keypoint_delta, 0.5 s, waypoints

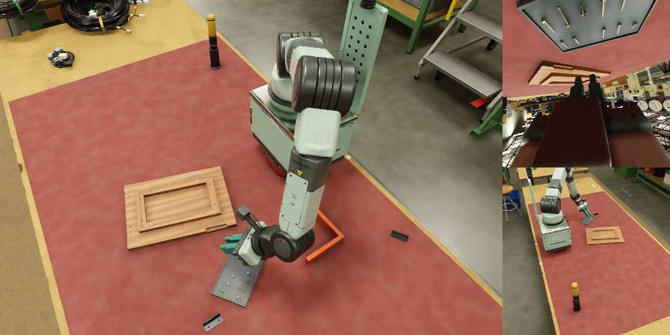R -67 847 471, -66 68 33, -45 0 -89, 14. Camera 1690, -1 76 65, 100 1 0

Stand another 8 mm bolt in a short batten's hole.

R567549413446438491454438478
